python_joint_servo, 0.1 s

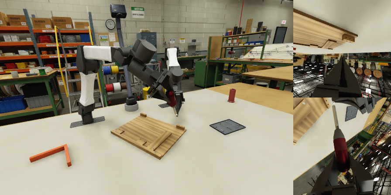R joints 33 21 73 34 72 37, 455 49 981, 45 67 -60, -26 74 62, 35. L joints 26 -18 142 3 85 -12, 365 145 843, 67 -42 -61, 60 79 12, 1. Camera 891 -222 1161, -88 34 -33, 38 93 -5
right.servo_j([0.574, 0.374, 1.277, 0.597, 1.252, 0.641])
right.gripper.move(0.035)
left.servo_j([0.456, -0.313, 2.487, 0.053, 1.486, -0.215])
left.gripper.move(0.001)

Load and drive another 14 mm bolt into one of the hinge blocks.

right.servo_j([0.583, 0.374, 1.286, 0.582, 1.257, 0.645])
right.gripper.move(0.025)
left.servo_j([0.464, -0.315, 2.487, 0.052, 1.486, -0.213])
left.gripper.move(0.000)
